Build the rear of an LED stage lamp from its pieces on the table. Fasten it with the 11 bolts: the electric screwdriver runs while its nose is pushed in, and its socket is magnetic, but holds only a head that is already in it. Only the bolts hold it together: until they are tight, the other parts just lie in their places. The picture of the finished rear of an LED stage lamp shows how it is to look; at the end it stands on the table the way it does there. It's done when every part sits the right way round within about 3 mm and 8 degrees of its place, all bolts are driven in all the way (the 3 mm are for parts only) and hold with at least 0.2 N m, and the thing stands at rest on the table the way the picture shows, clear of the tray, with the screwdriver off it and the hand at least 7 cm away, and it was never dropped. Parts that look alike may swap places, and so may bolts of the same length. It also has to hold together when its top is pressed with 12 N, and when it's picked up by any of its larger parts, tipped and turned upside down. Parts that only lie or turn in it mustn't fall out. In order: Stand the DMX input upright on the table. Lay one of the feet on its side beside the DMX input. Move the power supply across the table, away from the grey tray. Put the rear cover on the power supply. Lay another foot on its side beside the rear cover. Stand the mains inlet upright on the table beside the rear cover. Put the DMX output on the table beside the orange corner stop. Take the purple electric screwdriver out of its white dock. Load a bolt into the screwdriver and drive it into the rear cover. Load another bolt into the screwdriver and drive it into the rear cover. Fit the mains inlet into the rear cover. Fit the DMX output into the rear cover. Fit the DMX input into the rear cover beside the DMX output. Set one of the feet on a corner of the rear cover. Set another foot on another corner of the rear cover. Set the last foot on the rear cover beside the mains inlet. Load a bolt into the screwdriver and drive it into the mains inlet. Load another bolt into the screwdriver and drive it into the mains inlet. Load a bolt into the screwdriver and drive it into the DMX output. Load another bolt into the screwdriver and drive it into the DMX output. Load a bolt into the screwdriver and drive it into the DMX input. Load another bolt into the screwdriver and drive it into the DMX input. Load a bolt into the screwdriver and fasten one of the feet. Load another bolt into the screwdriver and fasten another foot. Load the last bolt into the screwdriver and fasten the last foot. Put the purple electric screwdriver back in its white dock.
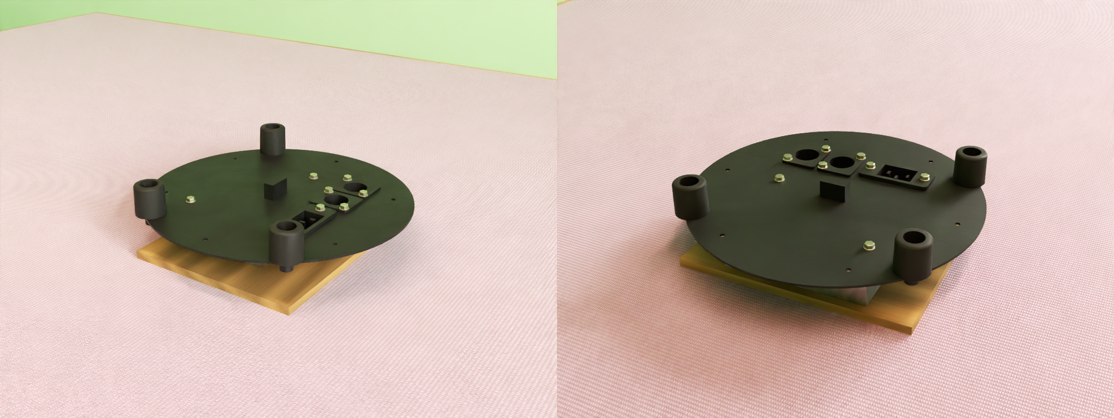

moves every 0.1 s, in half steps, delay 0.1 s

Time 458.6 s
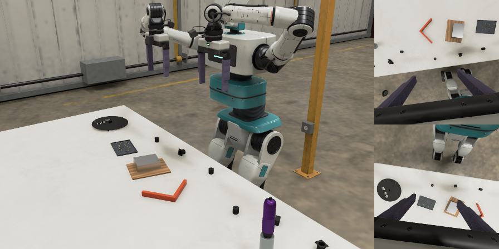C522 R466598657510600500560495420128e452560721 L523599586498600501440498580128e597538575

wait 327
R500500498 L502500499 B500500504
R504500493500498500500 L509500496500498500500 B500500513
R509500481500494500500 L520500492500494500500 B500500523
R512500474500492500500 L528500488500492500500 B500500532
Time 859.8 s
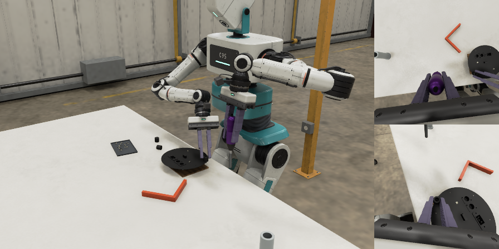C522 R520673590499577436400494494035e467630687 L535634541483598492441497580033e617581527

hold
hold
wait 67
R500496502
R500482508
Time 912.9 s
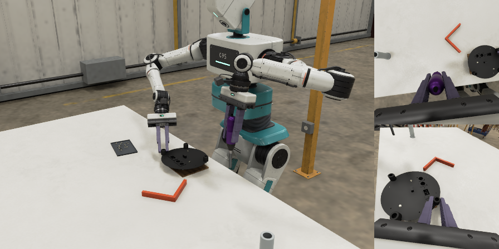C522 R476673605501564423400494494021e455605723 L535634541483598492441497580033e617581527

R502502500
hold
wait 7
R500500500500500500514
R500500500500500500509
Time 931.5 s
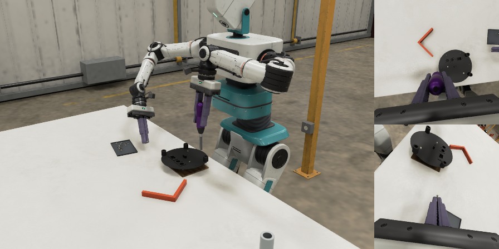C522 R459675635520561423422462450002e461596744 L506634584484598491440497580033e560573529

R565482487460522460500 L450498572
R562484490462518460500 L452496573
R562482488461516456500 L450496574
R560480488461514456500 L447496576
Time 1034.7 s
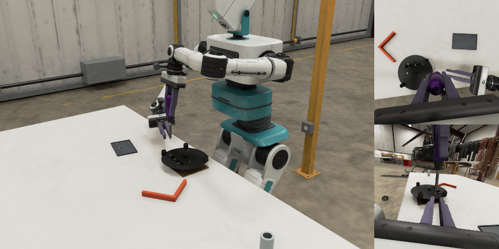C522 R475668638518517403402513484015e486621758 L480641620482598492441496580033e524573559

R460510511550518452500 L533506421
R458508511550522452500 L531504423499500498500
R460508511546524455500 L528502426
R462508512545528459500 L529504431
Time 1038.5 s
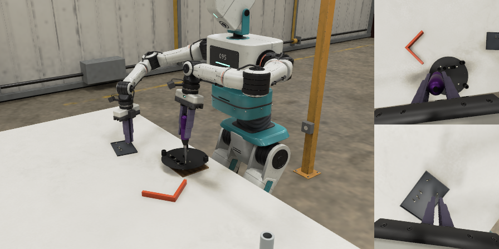C522 R424682649497600509557494582011e452601720 L495649584483598491441497580033e554579532

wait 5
L500500502
L500504502
L500506500
L500506500
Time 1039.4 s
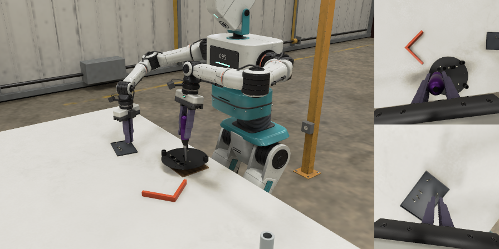C522 R424682649497600509557494582011e452601720 L495650584483598491441497580033e553579532

L500504500
hold
hold
hold
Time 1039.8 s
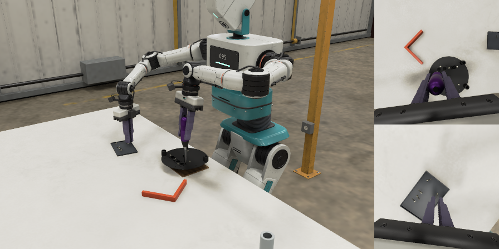C522 R424682649497600509557494582011e452601720 L495651584483598491441497580033e553580532

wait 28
L500500500
L500502500
L500504500
L500502500
L500502500
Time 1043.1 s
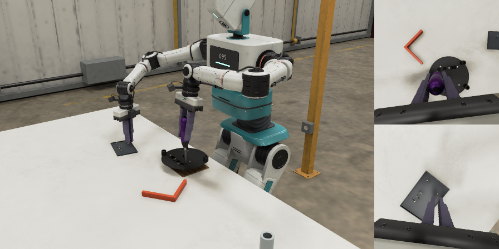C522 R424682649497600509557494582011e452601720 L495651584483598491441497580033e553580532

L500502500
L500502500
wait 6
L500500500
L500498500
L500496500
hold
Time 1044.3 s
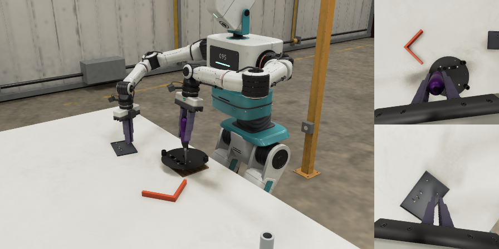C522 R424682649497600509557494582011e452601720 L495652584483598491441497580033e553580532

L498498500
L498500500
L500502500
L500504500
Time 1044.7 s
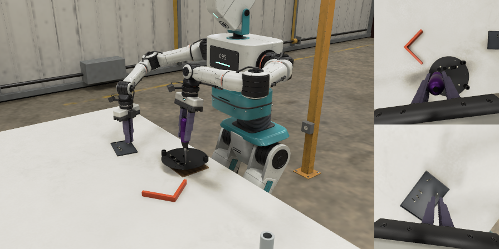C522 R424682649497600509557494582011e452601720 L495652584483598491441497580033e553580532

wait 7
L500500500
L500498500
hold
hold
hold
L498500500
L500502500
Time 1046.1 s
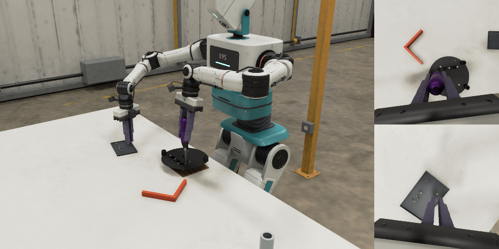C522 R424682649497600509557494582011e452601720 L495652584483598491441497580033e553580532

L500504500
hold
hold
hold
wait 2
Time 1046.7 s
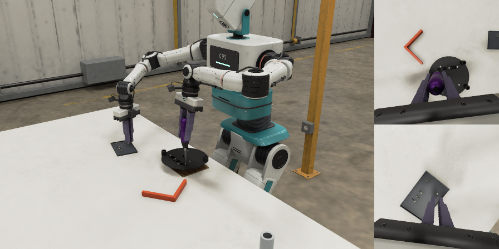C522 R424682649497600509557494582011e452601720 L495652584483598491441497580033e553580532

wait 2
L500506500
L500510500
L500512500
L502514500
hold
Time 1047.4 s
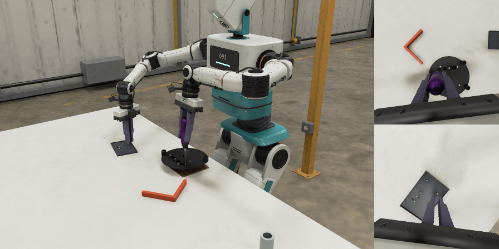C522 R424682649497600509557494582011e452601720 L495653584483598491441497580033e553581532

hold
hold
hold
hold
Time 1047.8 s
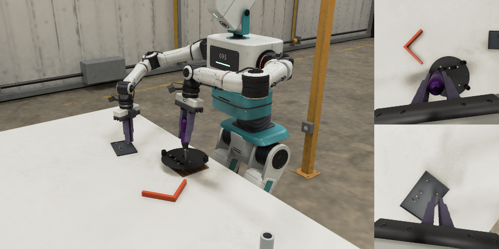C522 R424682649497600509557494582011e452601720 L495653584483598491441497580033e553581532

L502510500
hold
L500510500
hold
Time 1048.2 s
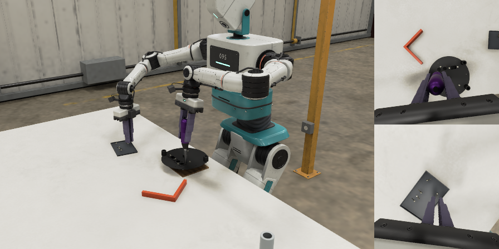C522 R424682649497600509557494582011e452601720 L495653584483598491441497580033e553581532

hold
hold
hold
hold
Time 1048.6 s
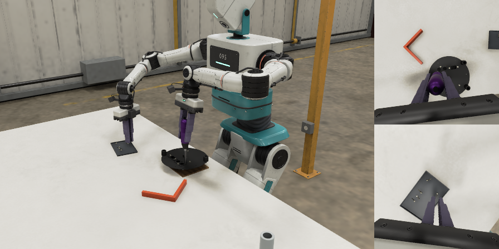C522 R424682649497600509557494582011e452601720 L495653584483598491441497580033e553581532

hold
hold
hold
hold
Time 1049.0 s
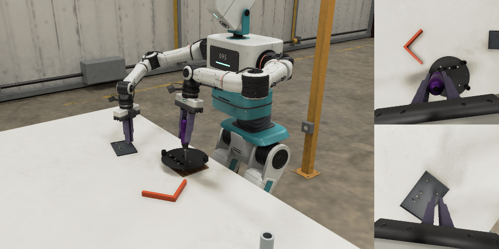C522 R424682649497600509557494582011e452601720 L495653584483598491441497580033e553581532

hold
hold
R498502501
R493502504
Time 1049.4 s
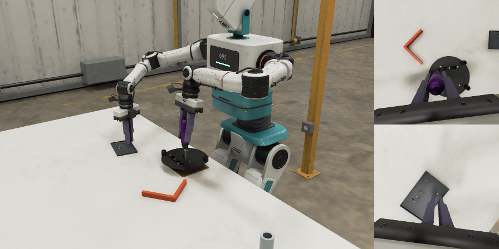C522 R423682649497600509557494582011e452601720 L495653584483598491441497580033e553581532

R486502509 L500510500
R480504514e501492506
R480506516 L500510500
R480508514
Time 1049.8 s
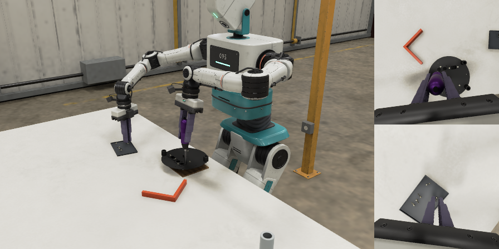C522 R420682652497600509557494582011e453600720 L495653584483598491441497580033e553581532

R487510511500502500500 L500510500
R492510506
R498510501 L500510500
R500508500
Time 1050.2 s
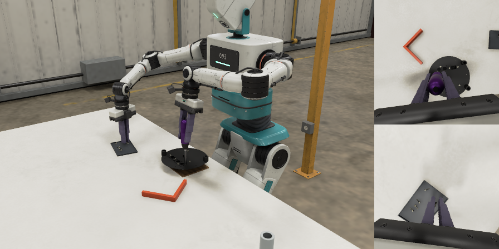C522 R418685654497600509557494582011e453601721 L495653584483598491441498580033e553581532

R500506500 L500510500
hold
L500510498
R499500498500500500489
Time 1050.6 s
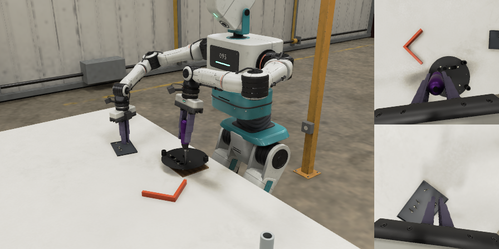C522 R418685654497600509557494582011e453601721 L495654584483598491441497580033e553581532

hold
L500510500
R500500500
hold
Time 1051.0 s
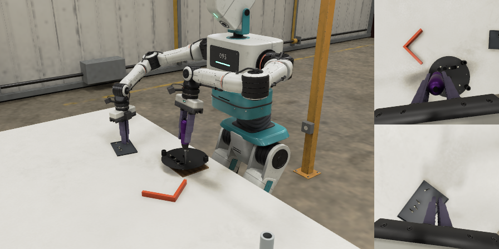C522 R418685654497600509557494582006e453601721 L495654584483598491441497580033e553581532

hold
R498500500
R495500495
R490500489
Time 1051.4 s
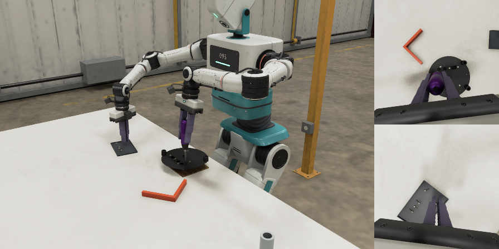C522 R417685653497600509557494582006e453601720 L495654584483598491440497580033e553581532

R486500489
R486500489
R492500492
R499500498500500500514
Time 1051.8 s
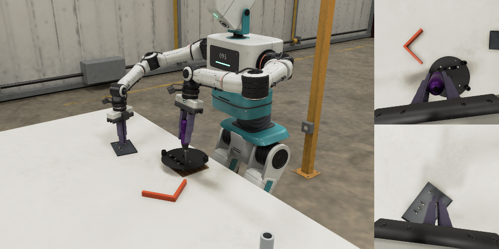C522 R415685651497600509557494582006e452602717 L495654584483598491440497580033e553581532

R500500500500500500505
hold
R498502500
hold
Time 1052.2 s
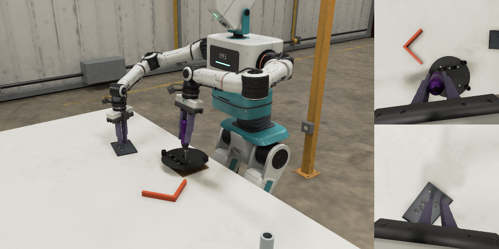C522 R415685651497600509557494582020e452602717 L495654584483598491441497580033e553581532

R500502500
R500500500
R500492500
R500482500500500500497
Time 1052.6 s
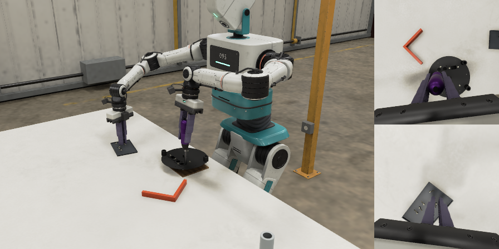C522 R415684651497600509557494582006e452601717 L495654584483598491441497580033e553581532

R508484494
R515492487
R521496482
R523498483
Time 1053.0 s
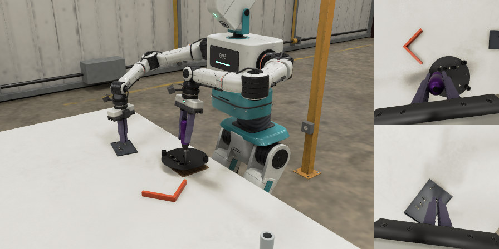C522 R418682649497600509557494582007e452601717 L495654584483598491441497580033e553581532

R515500487
R505502495
hold
hold
hold
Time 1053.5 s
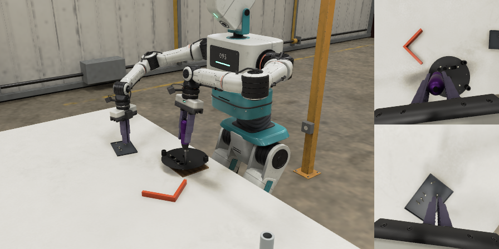C522 R420682647497600509557494582007e452601716 L495654584483598491441497580033e553581532

hold
hold
hold
hold
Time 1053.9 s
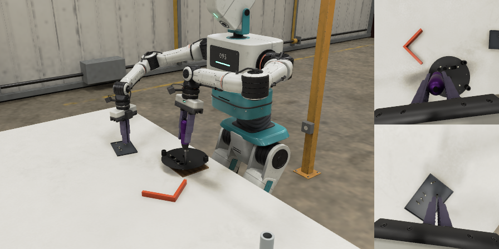C522 R420682647497600509557494582007e452601716 L495654584483598491441497580033e553581532

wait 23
R500504500500502500500
R500514498500504500500
R500520498500506500500
R500518498
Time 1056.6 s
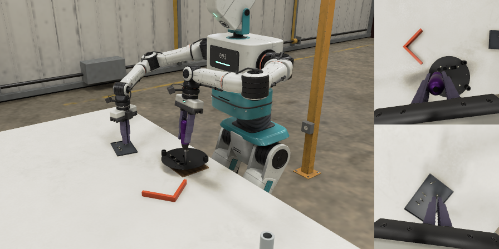C522 R420683647498600509559494581007e452602716 L495654584483598491441497580033e553581532

R498512500
hold
hold
R500502500500500500494
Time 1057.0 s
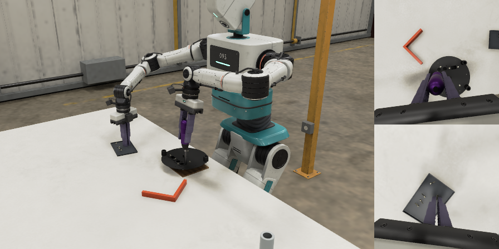C522 R420685647498600509560494580007e452603716 L495654584483598491441497580033e553581532

hold
hold
hold
hold
hold
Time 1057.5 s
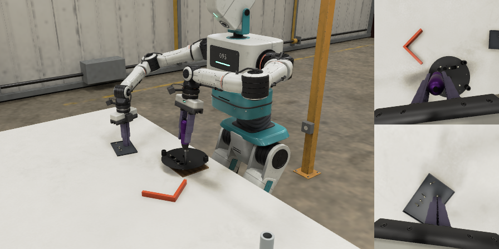C522 R420685647498600509560494580002e452603716 L495654584483598491441497580033e553581532

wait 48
R500490500
R502474500
R514470495488482499500
R532478487474456496500
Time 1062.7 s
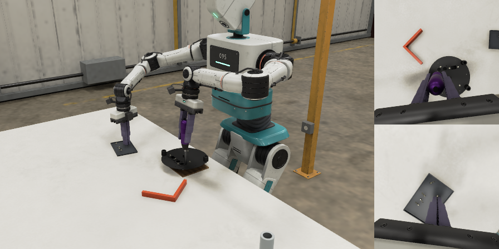C522 R421682647497600508558495581002e452601719 L495654584483598491441497580033e553581532

R544486480466440498500
R547492476461434501500
R551494477458434504500
R551492477456436510500
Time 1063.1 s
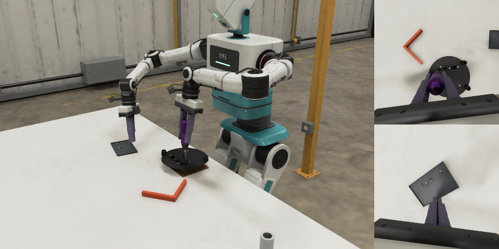C522 R433678641501597476510524597002e457602733 L495654584483598491441497580033e553581532

R551490477455436516500
R551490477454438520500
R550490479453442524500 L500496500
R550488479452444528500 L500482500
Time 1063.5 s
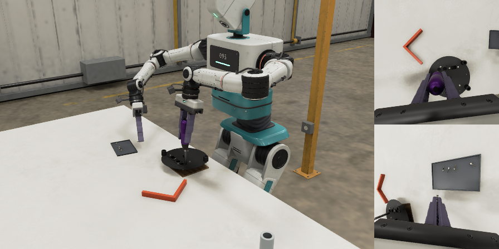C522 R446674636505583445462552576002e464603744 L495653584483598491441497580033e553581532

R550488481451448532500 L496468509
R550488481450452536500 L490452524
R547488482452458538500 L482456543
R545488484453462540500 L474470558
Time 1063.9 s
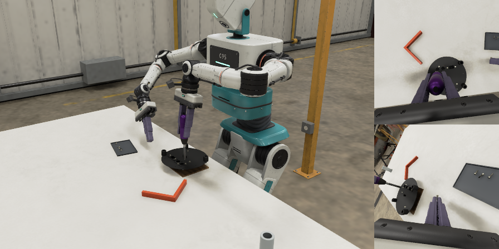C522 R458671634510563423429559539002e470607751 L493646588483598491441497580033e548577535

R546488486453466542500 L470478567
R546486486453468544500 L469480571e440480552
R546484486452472546500 L470478575
R549486485449476550500 L467476577
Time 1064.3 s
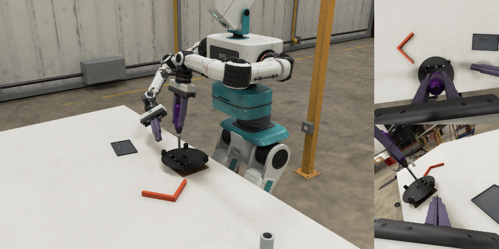C522 R471668633516533407406534497002e478616755 L486641605484598491441498580033e535573546

R546488486447480551500 L467474580
R539490491456486545500 L467474580
R529492492469492534500 L470478575
R515496495484496517500 L475488562
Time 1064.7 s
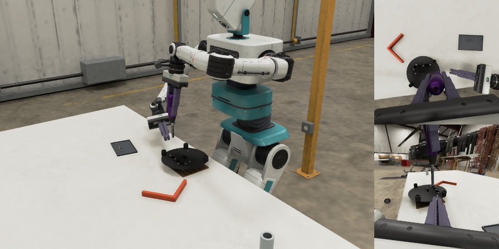C522 R479667632519509402402501481002e491629755 L479636620484598491441498580033e524570562

L479498546
R502500500500498500500 L488508524
L497512505
R500500498 L500508498
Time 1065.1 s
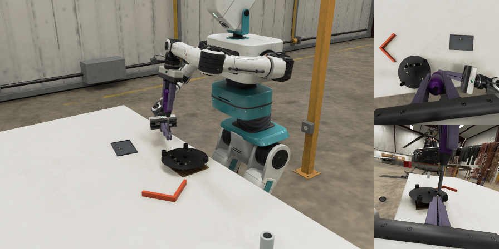C522 R480667632520505402402496480002e491630755 L476637629483598491441497580033e520571567

hold
hold
hold
hold
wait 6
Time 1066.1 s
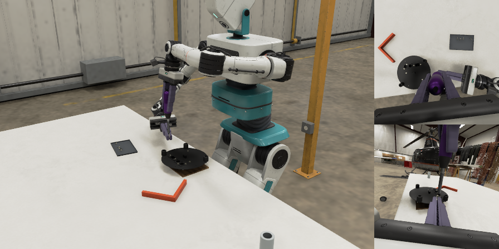C522 R480667631520506402402496480002e491630755 L476637629483598491441497580033e521571567

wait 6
L501500502
L503504507
L504508507
L503508505
L501506502
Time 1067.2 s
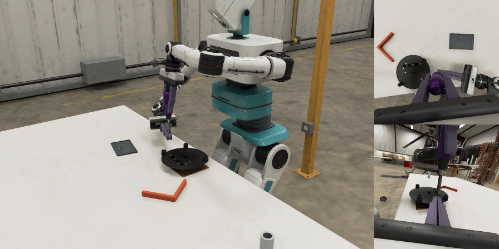C522 R480667631520506402402496480002e491630755 L476639630483598491441497580033e520572568

L501504502
hold
L500500500
L500498500
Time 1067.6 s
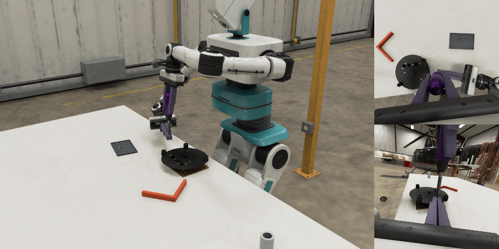C522 R480667631520506402402496480002e491630755 L476640630483598491441497580033e520572568

hold
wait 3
L500500500
L500504500
L502508500
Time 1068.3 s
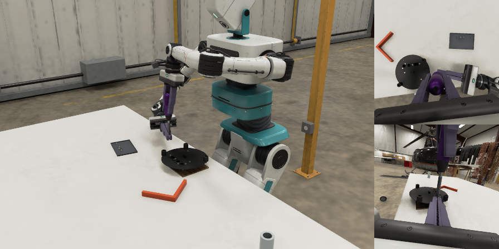C522 R480668632520506402402496480002e491630755 L476640630483598491441497581033e520572568

R500496500 L502510500
L500510500
L500510500
hold
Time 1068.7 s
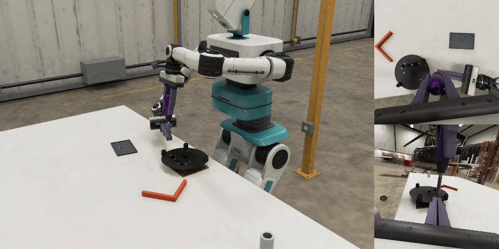C522 R480668632520507402402496480002e491630755 L476641630483598491441497580033e520573568

L500508500
hold
hold
hold
